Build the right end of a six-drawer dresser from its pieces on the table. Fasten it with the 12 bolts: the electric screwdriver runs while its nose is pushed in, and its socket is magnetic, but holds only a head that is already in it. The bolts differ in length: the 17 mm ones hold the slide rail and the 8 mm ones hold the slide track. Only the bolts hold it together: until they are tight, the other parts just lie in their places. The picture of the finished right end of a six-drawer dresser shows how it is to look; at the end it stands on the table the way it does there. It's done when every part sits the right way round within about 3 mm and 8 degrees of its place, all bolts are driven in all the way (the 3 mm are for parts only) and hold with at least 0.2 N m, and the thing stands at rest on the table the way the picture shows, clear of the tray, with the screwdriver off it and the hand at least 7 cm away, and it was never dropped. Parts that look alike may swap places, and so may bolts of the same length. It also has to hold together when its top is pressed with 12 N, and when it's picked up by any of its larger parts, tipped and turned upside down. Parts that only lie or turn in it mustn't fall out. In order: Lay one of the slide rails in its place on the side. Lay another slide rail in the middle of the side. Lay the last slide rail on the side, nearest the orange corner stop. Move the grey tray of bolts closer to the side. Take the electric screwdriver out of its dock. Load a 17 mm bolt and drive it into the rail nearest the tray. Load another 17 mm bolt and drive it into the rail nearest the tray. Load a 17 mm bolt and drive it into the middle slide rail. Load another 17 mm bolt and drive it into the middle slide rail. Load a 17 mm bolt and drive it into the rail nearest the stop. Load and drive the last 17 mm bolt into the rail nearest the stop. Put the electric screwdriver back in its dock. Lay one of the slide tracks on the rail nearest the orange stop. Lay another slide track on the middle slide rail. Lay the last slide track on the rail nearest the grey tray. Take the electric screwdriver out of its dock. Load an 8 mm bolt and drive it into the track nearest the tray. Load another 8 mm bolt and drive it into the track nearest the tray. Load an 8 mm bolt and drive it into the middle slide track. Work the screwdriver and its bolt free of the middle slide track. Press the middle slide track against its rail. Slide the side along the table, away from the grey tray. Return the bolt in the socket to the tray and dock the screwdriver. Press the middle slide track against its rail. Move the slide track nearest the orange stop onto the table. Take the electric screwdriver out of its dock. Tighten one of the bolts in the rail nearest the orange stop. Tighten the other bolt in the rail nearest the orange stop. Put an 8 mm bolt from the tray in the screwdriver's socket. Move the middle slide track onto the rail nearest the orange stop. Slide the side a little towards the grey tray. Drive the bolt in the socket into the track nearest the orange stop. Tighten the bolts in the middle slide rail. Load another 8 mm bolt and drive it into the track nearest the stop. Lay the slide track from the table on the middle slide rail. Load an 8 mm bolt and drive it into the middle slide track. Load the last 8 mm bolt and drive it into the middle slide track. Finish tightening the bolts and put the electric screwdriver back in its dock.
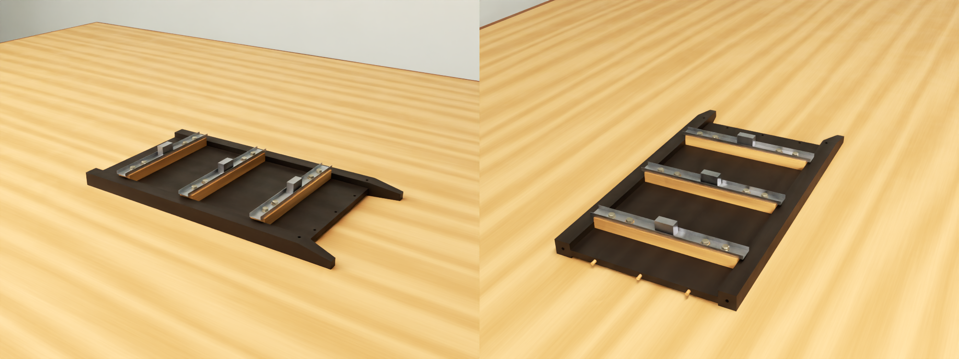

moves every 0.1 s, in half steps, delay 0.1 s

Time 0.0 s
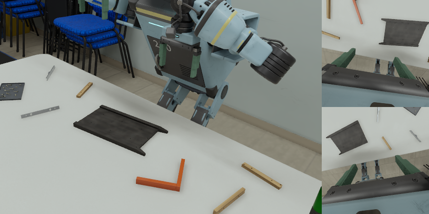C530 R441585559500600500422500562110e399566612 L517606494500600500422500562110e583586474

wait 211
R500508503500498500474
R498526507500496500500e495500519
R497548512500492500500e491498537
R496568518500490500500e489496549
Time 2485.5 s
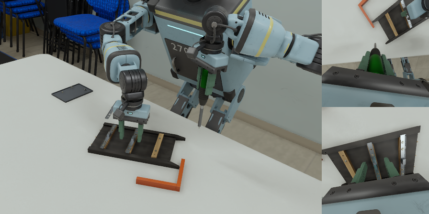C530 R483666482500600500402500518050e459603554 L538615478500600500448500585031e612578470

R500500500
hold
hold
hold
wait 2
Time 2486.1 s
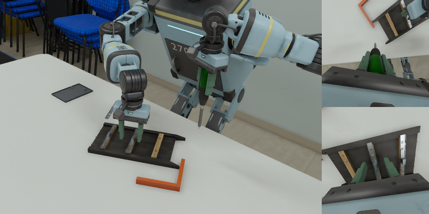C530 R483666482500600500402500518050e459603554 L538615478500600500448500585031e612578470

hold
hold
hold
hold
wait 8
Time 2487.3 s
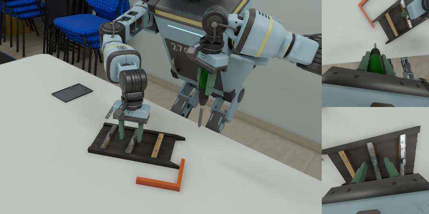C530 R483666482500600500402500518050e459603554 L538615478500600500448500585031e612578470

hold
hold
hold
hold
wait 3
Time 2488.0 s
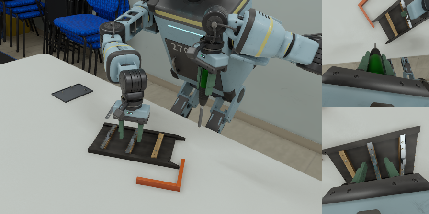C530 R483666482500600500402500518050e459603554 L538615478500600500448500585031e612578470

hold
hold
hold
hold
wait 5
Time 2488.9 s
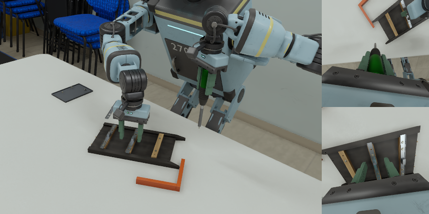C530 R483666482500600500402500518050e459603554 L538615478500600500448500585031e612578470

hold
hold
hold
hold
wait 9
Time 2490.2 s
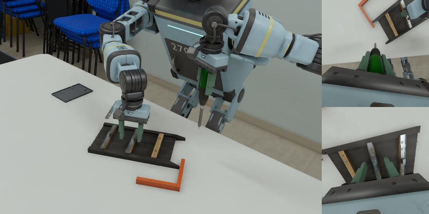C530 R483666482500600500402500518050e459603554 L538615478500600500448500585031e612578470

hold
hold
hold
hold
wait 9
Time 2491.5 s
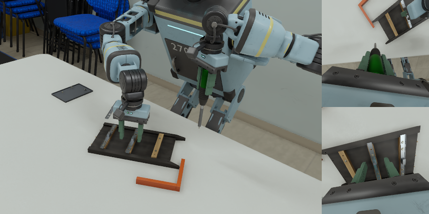C530 R483666482500600500402500518050e459603554 L538615478500600500448500585031e612578470

hold
hold
hold
hold
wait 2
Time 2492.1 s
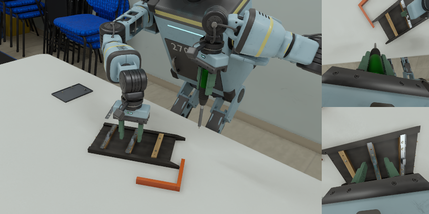C530 R483666482500600500402500518050e459603554 L538615478500600500448500585031e612578470

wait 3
R501500502500500500467
R503498508
R508494519
R510496523
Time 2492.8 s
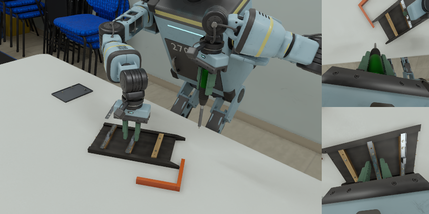C530 R484666483500600500402500518020e459603555 L538615478500600500448500585031e612578470

R506504518
R506508511
hold
hold
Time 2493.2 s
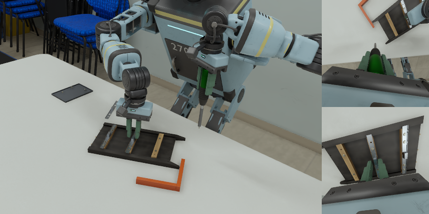C530 R485667486500600500402500518017e455603556 L538615478500600500448500585031e612578470

hold
hold
hold
hold
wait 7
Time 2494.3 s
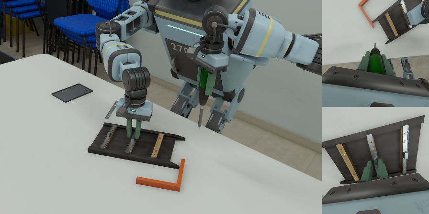C530 R485667486500600500402500518017e455603556 L538615478500600500448500585031e612578470

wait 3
R499504498
R499508498
R498510501
R498508501
R500506500
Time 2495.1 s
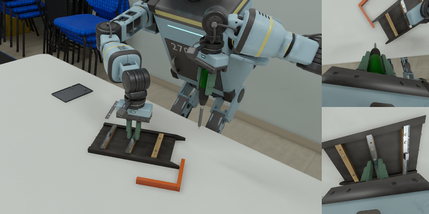C530 R485668486500600500402500518017e455604556 L538615478500600500448500585031e612578470

R502504499
hold
R499502498
R499500498500500500497
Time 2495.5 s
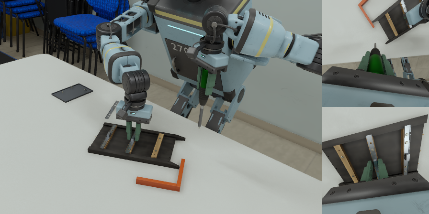C530 R485669486500600500402500518017e456605556 L538615478500600500448500585031e612578470

R500500500500500500509
R500500500500500500497
hold
R500500500500500500497
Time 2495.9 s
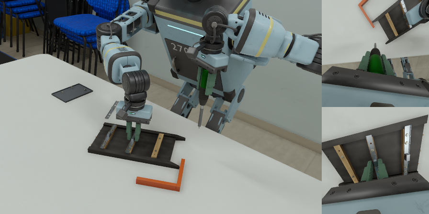C530 R485669486500600500402500518011e456605556 L538615478500600500448500585031e612578470

hold
hold
hold
hold
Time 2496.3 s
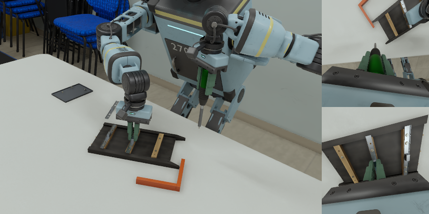C530 R485669486500600500402500518008e456605556 L538615478500600500448500585031e612578470

hold
hold
hold
hold
hold
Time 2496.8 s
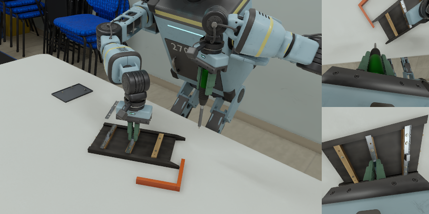C530 R485669486500600500402500518008e456605556 L538615478500600500448500585031e612578470

hold
hold
hold
hold
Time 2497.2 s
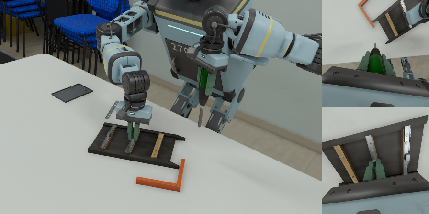C530 R485669486500600500402500518008e456605556 L538615478500600500448500585031e612578470

hold
hold
hold
hold
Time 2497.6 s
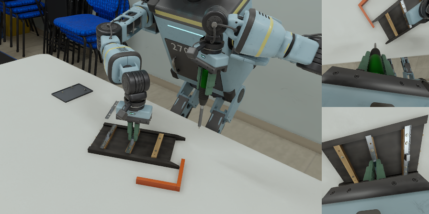C530 R485669486500600500402500518008e456605556 L538615478500600500448500585031e612578470

hold
hold
hold
hold
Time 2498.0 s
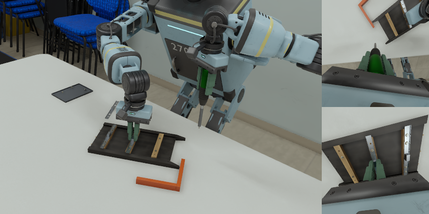C530 R485669486500600500402500518008e456605556 L538615478500600500448500585031e612578470

hold
hold
hold
hold
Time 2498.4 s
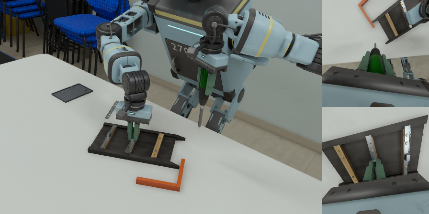C530 R485669486500600500402500518008e456605556 L538615478500600500448500585031e612578470

hold
hold
hold
hold
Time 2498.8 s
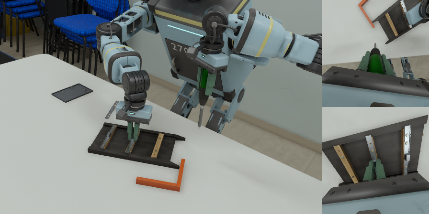C530 R485669486500600500402500518008e456605556 L538615478500600500448500585031e612578470

hold
hold
hold
hold
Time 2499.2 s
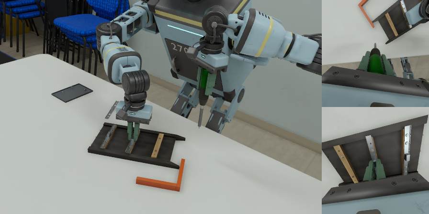C530 R485669486500600500402500518008e456605556 L538615478500600500448500585031e612578470

hold
hold
hold
hold
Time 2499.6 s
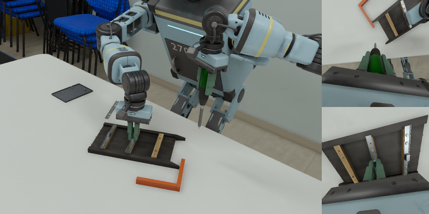C530 R485669486500600500402500518008e456605556 L538615478500600500448500585031e612578470

hold
hold
hold
hold
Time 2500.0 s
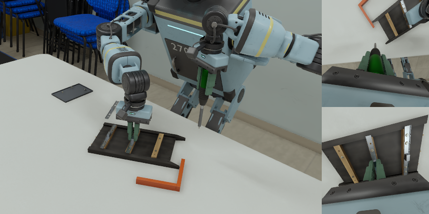C530 R485669486500600500402500518008e456605556 L538615478500600500448500585031e612578470

hold
hold
hold
hold
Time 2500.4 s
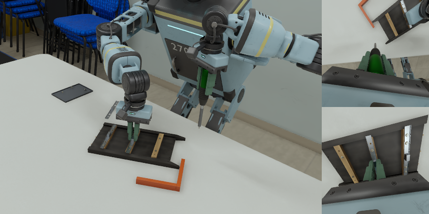C530 R485669486500600500402500518008e456605556 L538615478500600500448500585031e612578470

hold
hold
hold
hold
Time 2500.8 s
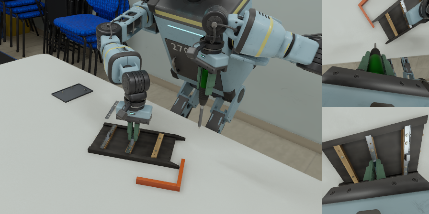C530 R485669486500600500402500518008e456605556 L538615478500600500448500585031e612578470

hold
hold
hold
hold
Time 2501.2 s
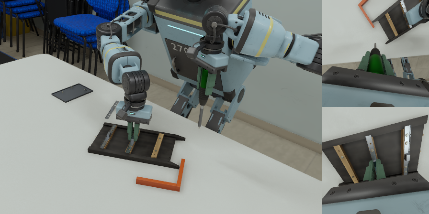C530 R485669486500600500402500518008e456605556 L538615478500600500448500585031e612578470

hold
hold
hold
R498498501
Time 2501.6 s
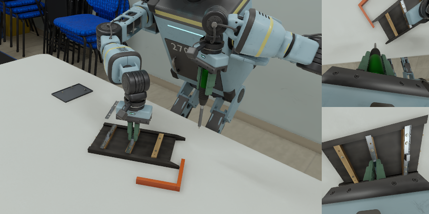C530 R485669486500600500402500518008e456605556 L538615478500600500448500585031e612578470

hold
R498496501
R500496500
R500496500
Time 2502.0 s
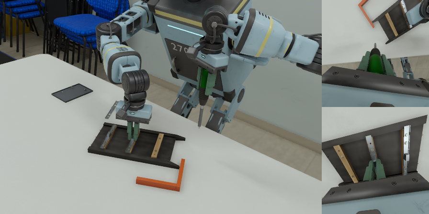C530 R485669486500600500402500518008e456605556 L538615478500600500448500585031e612578470

R500496500
R500496500
R501496502
hold
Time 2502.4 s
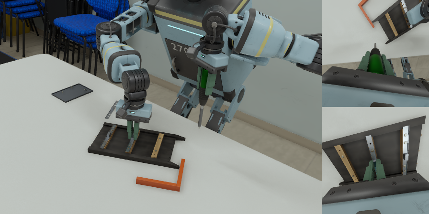C530 R485668486500600500402500518008e456604556 L538615478500600500448500585031e612578470

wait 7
R500500500
hold
hold
hold
hold
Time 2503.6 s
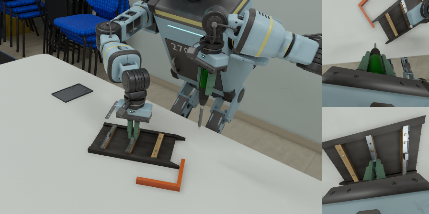C530 R485668486500600500402500518008e455604556 L538615478500600500448500585031e612578470

hold
hold
hold
hold
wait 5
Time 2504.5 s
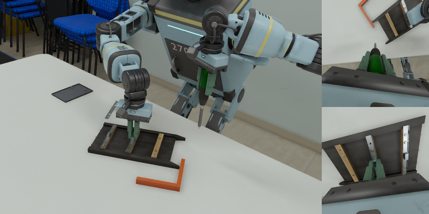C530 R485668486500600500402500518008e455604556 L538615478500600500448500585031e612578470

hold
hold
hold
hold
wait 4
